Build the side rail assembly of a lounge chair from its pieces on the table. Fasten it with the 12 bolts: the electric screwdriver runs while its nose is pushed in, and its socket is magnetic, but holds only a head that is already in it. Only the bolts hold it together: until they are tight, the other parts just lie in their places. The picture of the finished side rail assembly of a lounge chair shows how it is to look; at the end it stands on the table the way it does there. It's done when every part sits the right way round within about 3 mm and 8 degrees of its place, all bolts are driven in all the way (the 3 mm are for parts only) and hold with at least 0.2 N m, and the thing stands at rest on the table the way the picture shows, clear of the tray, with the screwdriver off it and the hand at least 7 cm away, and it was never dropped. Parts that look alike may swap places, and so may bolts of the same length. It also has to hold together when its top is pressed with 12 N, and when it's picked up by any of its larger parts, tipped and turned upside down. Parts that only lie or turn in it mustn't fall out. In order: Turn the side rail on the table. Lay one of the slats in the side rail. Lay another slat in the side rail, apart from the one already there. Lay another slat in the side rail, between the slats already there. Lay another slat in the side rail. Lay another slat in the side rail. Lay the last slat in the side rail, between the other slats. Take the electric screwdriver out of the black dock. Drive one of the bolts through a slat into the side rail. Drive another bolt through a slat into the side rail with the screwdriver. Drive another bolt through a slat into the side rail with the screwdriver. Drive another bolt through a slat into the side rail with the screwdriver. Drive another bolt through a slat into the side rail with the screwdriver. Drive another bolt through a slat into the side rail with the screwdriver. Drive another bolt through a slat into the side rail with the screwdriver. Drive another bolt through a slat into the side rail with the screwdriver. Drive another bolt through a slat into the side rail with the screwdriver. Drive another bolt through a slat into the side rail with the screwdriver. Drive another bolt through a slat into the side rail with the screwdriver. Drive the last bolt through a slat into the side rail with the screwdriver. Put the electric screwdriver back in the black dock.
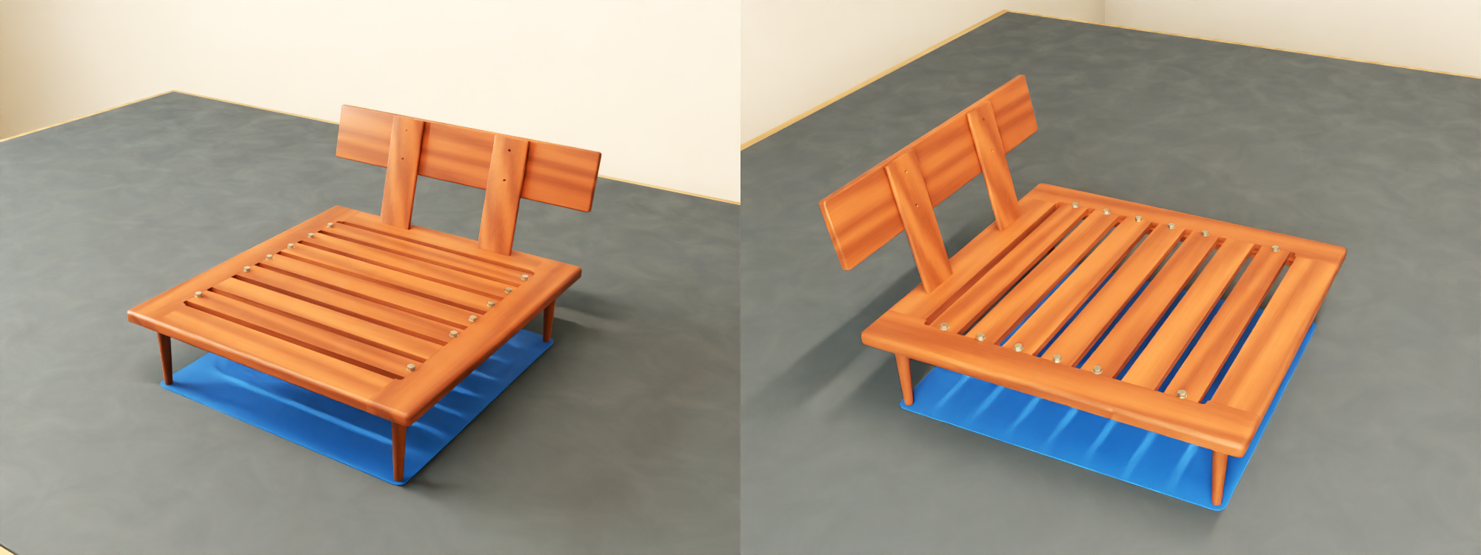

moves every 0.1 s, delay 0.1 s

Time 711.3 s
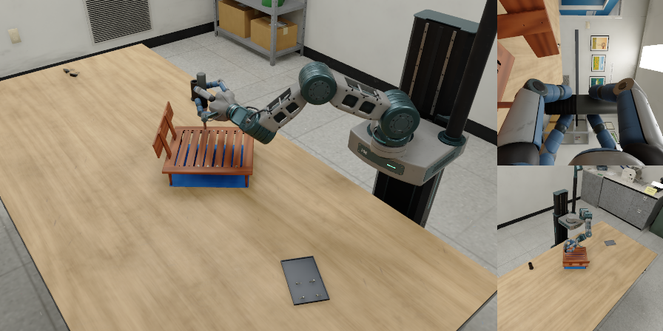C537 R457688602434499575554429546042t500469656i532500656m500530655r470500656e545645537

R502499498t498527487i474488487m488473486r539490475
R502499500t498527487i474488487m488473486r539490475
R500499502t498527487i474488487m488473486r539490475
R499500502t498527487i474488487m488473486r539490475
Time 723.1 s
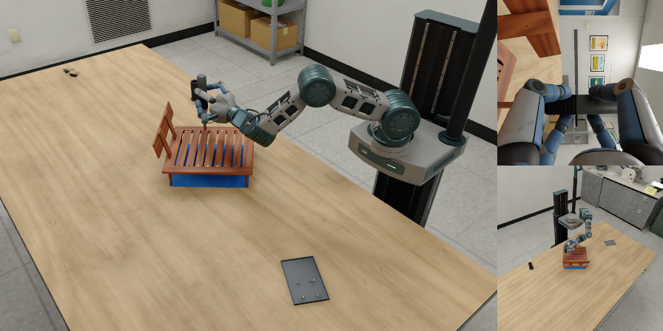C537 R458689602434498576554429546042t500469656i532500656m500530655r470500656e544647537

R500504500t498527487i473488487m488473486r539490475
Rt498527487i473488487m488473486r539490475
Rt498527487i473488487m488473486r539490475
Rt498527487i473488487m488473486r539490475
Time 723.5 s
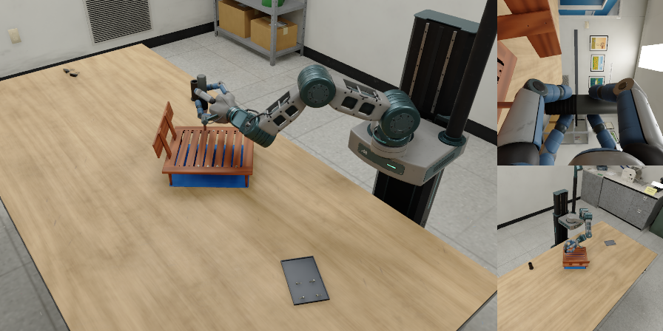C537 R458690602434498576554429546042t500469656i532500656m500530655r470500656e544647537

Rt498527487i473488487m488473486r539490475
Rt498527487i473488487m488473486r539490475
R500504500t498527487i473488487m488473486r539490475
Rt498527487i473488487m488473486r539490475
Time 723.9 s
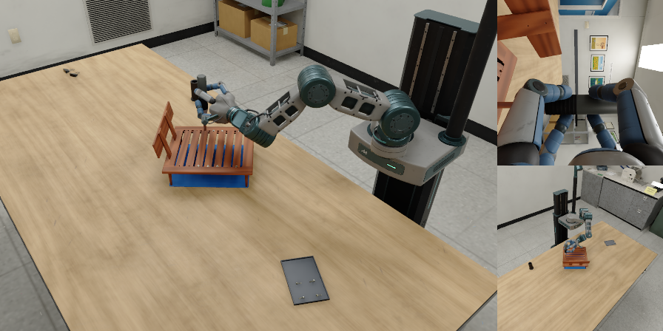C537 R458690602434498576554429546042t500469656i532500656m500530655r470500656e544647537

Rt498527487i473488487m488473486r539490475
R499504500t498527487i473488487m488473486r539490475
Rt498527487i473488487m488473486r539490475
Rt498527487i473488487m488473486r539490475
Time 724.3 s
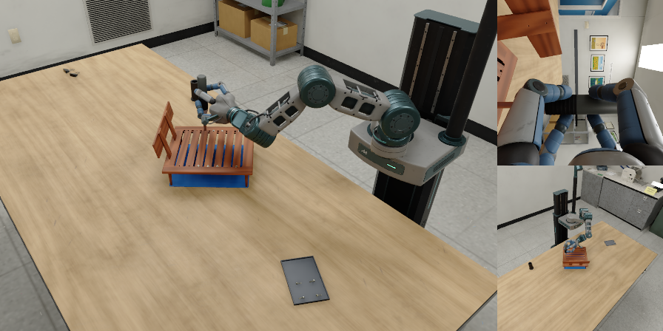C537 R458690602435498576554429545042t500469656i532500656m500530655r470500656e544647537

R500504500t498527487i473488487m488473486r539490475
Rt498527487i473488487m488473486r539490475
Rt498527487i473488487m488473486r539490475
Rt498527487i473488487m488473486r539490475
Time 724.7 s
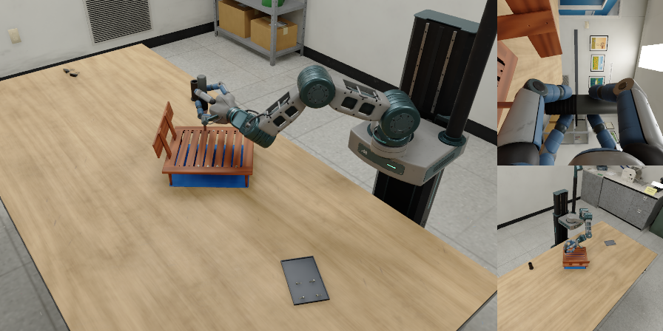C537 R458690602434498576554429546042t500469656i532500656m500530655r470500656e544647537

Rt498527487i473488487m488473486r539490475
R499504500t498527487i473488487m488473486r539490475
Rt498527487i473488487m488473486r539490475
R500504500t498527487i473488487m488473486r539490475
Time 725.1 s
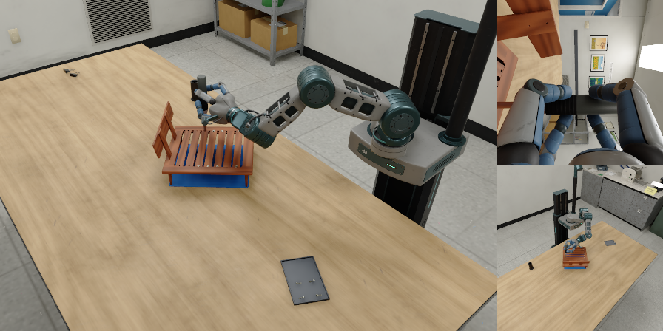C537 R458690602435498576554429545042t500469656i532500656m500530655r470500656e543648537

R500504500t498527487i473488487m488473486r539490475
Rt498527487i473488487m488473486r539490475
Rt498527487i474488487m488473486r539490475
Rt498527487i474488487m488473486r539490475
